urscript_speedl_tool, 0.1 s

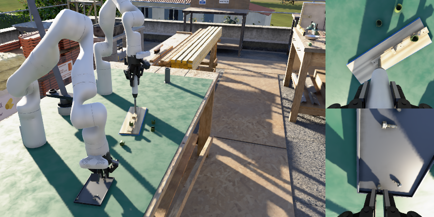R -213 667 866, 0 94 34, -100 0 2, 10. L -139 495 1396, 0 100 1, -60 0 -80, 32. Camera 702, 0 42 91, 100 -1 0

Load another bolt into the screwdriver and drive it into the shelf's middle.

speedl(in_tool([0.009, 0.000, 0.021, 0.00, 0.00, 0.00]), a=5) # right
rq_move(225) # right
speedl(in_tool([0.000, 0.000, 0.000, 0.00, 0.00, 0.00]), a=5) # left
rq_move(255) # left
